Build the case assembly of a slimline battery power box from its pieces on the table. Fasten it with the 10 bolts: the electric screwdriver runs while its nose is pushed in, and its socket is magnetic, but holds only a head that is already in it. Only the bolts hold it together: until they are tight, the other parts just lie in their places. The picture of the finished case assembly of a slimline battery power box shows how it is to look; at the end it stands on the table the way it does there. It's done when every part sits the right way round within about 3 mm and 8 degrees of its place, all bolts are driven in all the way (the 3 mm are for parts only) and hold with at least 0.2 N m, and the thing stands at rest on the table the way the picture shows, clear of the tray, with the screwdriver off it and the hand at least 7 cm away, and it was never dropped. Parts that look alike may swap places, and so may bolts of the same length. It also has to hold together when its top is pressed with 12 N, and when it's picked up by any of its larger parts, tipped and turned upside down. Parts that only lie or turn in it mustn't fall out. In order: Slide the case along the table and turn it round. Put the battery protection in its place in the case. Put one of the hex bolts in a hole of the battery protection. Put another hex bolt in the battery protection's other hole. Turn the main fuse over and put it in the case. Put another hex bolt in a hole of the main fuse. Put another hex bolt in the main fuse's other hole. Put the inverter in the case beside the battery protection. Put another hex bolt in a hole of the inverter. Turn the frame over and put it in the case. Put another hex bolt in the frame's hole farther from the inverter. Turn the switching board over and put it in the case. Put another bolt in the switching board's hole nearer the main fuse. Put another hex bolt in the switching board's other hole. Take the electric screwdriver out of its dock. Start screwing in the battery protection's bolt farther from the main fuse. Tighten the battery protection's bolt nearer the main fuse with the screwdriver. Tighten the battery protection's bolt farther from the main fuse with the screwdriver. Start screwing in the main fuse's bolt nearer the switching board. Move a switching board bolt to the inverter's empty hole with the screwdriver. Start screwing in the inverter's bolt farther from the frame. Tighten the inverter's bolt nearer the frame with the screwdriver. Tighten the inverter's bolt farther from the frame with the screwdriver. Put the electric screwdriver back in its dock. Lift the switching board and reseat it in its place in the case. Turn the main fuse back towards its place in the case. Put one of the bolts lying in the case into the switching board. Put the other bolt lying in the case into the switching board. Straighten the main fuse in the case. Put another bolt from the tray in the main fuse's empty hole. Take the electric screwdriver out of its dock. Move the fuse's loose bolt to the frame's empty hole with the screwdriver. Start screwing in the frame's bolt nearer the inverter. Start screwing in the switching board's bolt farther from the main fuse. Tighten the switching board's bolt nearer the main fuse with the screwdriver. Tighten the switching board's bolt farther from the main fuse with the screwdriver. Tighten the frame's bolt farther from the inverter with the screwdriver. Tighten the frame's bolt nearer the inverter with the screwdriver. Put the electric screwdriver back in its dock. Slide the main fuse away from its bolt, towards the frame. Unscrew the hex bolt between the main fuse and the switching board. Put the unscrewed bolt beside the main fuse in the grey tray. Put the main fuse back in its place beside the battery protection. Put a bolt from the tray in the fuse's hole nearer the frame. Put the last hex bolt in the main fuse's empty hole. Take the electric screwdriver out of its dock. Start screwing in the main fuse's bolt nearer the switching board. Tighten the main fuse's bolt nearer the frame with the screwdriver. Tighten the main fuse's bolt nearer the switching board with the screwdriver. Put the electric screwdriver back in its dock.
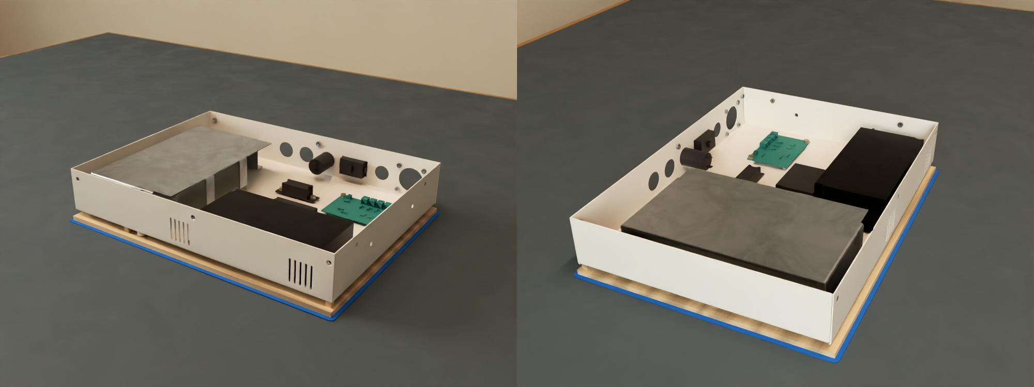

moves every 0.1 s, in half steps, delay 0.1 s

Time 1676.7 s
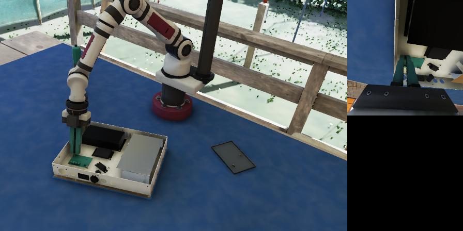C536 R437688447496596473599500486006

hold
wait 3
R500500500
R500498500
R500496500
R500498503
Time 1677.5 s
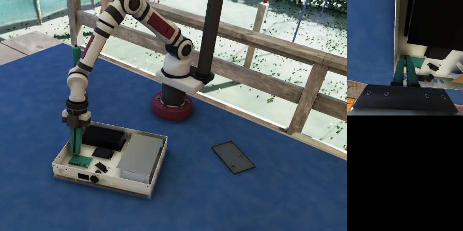C536 R437688447496596473599500486006

R500504503
R500506500
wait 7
R500502500
R500498500
R500496500
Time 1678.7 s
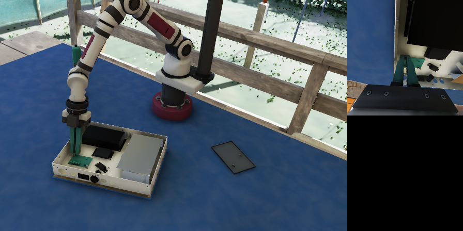C536 R437688447496596473599500486006

hold
R498500499
R498502499
R498504499
hold
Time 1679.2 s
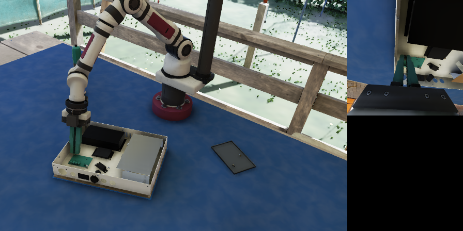C536 R437688447496596473599500486006

hold
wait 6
R500498500
R502496501
hold
R500500500
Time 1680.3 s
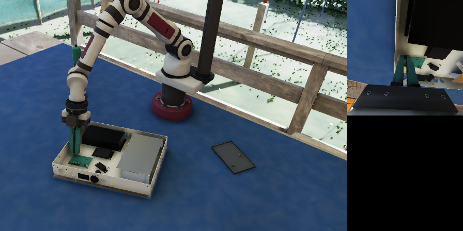C536 R437688447496596473599500486006

R500504500
R500506500
hold
hold
hold
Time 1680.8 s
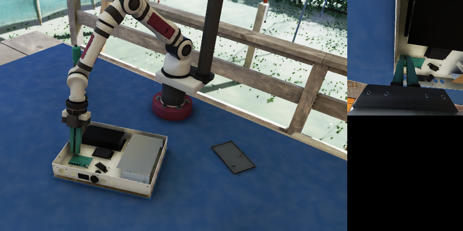C536 R437688447496596473599500486006

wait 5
R500500500
R499498502
hold
R502498501
R502502501
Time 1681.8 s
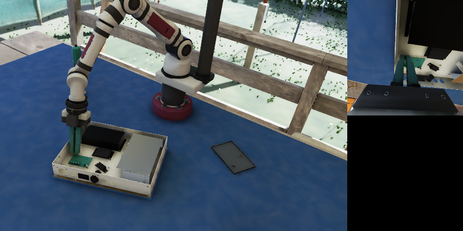C536 R437688447496596473599500486006

R502504501
R500504500
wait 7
R500500500
R500498500
R500498497
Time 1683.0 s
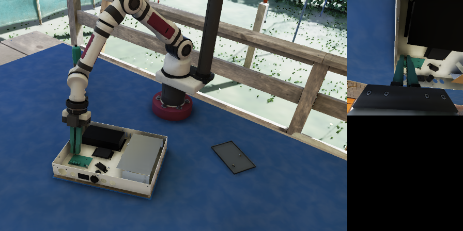C536 R437688447496596473599500486006

R499498494
R500500497
R498504499
R500504500
hold
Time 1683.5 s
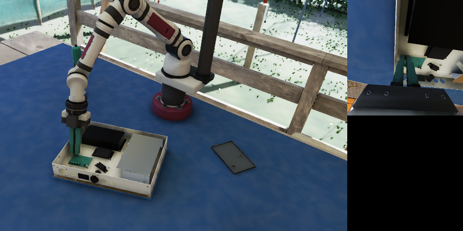C536 R437688447496596473599500486006

hold
hold
hold
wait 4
R500498500
hold
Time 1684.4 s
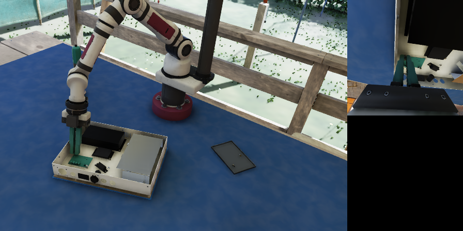C536 R437688447496596473599500486006

R500498500
R501500498
R501502498
R500504500
hold
hold
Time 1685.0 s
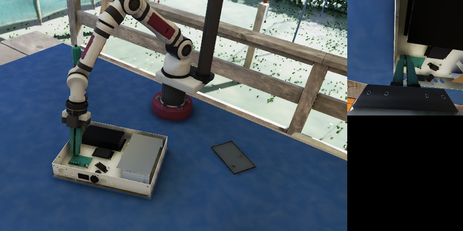C536 R437688447496596473599500486006

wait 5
R500500500
R500498500
R502496501
R502498504
hold
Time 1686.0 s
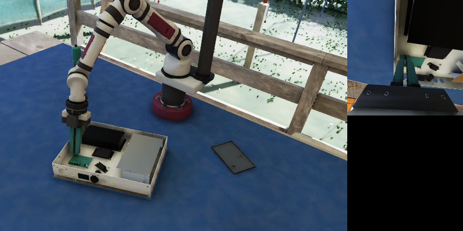C536 R437688447496596473599500486006

R502504501
hold
R500502500
R500502500
hold
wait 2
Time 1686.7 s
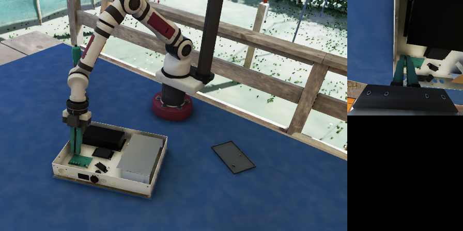C536 R437688447496596473599500486006

hold
hold
hold
R500498500
hold
R497498500
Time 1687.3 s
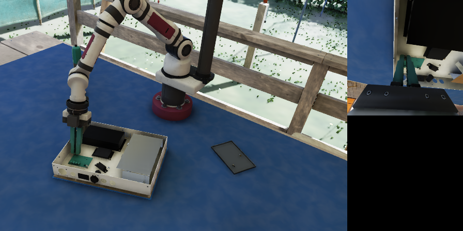C536 R437688447496596473599500486006

R497500500
R499504502
R499506502
hold
hold
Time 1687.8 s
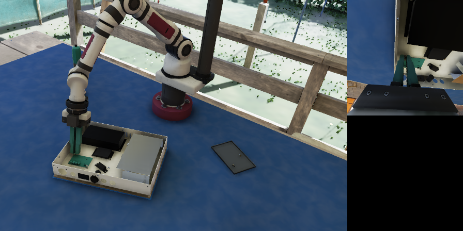C536 R437689447496596473599500486006

hold
hold
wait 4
R502502501
R502504501
R502506501
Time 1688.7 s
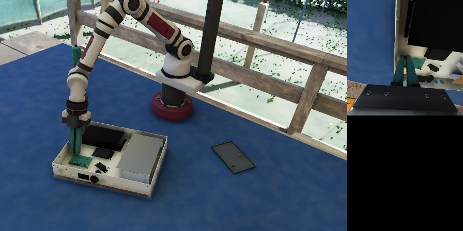C536 R437689447496596473599500486006

hold
hold
R500504500
hold
hold
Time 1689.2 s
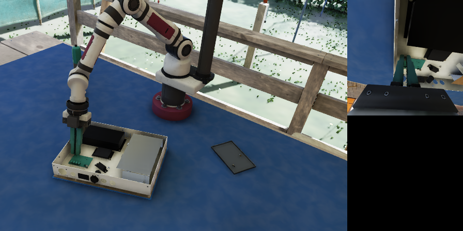C536 R437689448496596473599500486006

hold
hold
hold
hold
R500504497
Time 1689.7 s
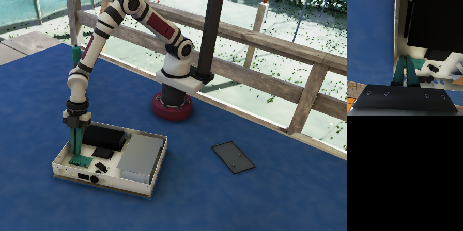C536 R437689448496596473599500486006

hold
R500504497
hold
hold
hold
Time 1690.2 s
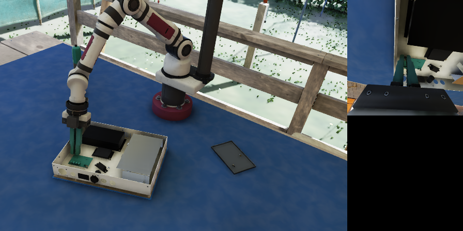C536 R437689447496596473599500486006

hold
hold
hold
hold
R500504500
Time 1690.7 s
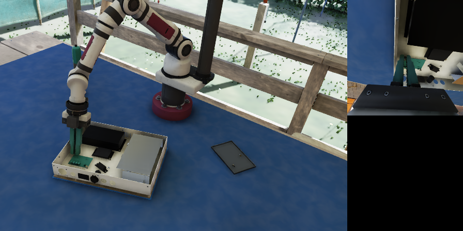C536 R437689447496596473599500486006

hold
hold
R500504503
hold
hold
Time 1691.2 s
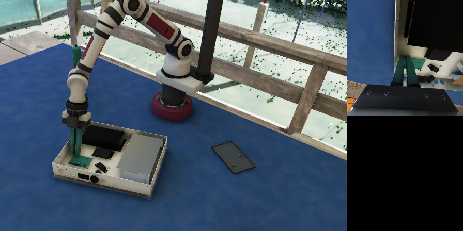C536 R437690447496596473599500486006

hold
hold
hold
hold
R500502500
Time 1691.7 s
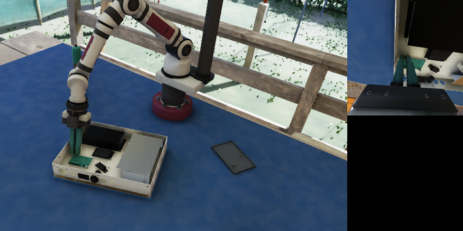C536 R437690447496596472599500486006

R501502498
hold
hold
hold
R501502498500500500514
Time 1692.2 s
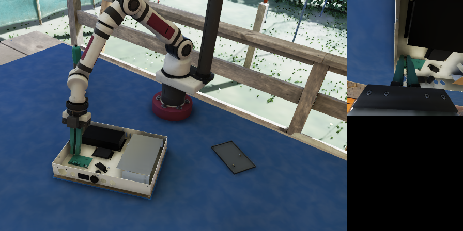C536 R437690447496596473599500486006

R501502498500500500504
hold
hold
hold
hold
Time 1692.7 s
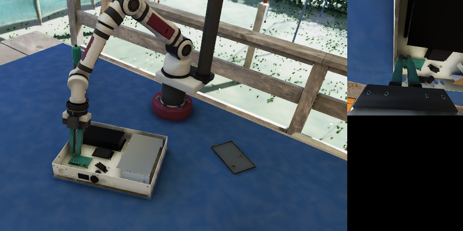C536 R437690447496596473599500486010

hold
hold
hold
hold
hold
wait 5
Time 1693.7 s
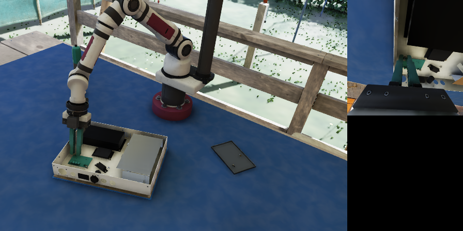C536 R437690447496596473599500486010

hold
hold
hold
hold
hold
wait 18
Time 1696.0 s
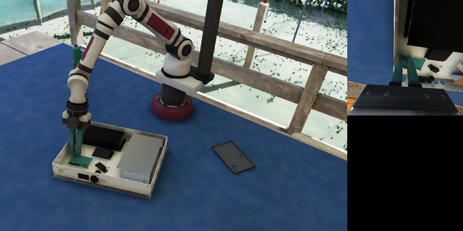C536 R437690447496596473599500486010

hold
hold
hold
hold
hold
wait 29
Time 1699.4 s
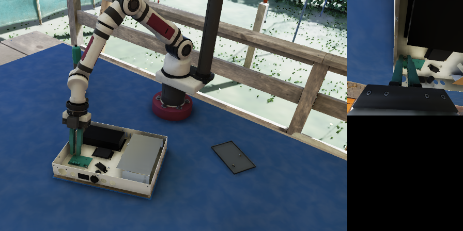C536 R437690447496596473599500486010

hold
hold
hold
hold
hold
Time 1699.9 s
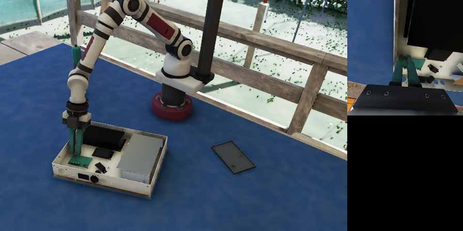C536 R437690447496596473599500486010

hold
R499496502
R501482506
R501470508501502498500
R504472505501506496500
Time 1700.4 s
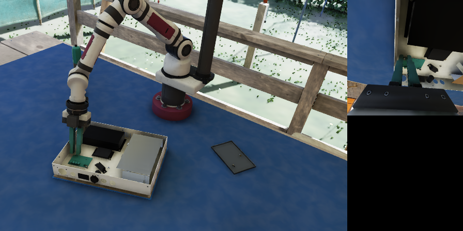C536 R437688448495596473599501486010

R508478499499512494500
R513482492501520491500
R514484488501526488505
R517488487502532487500
R518488486503534485512
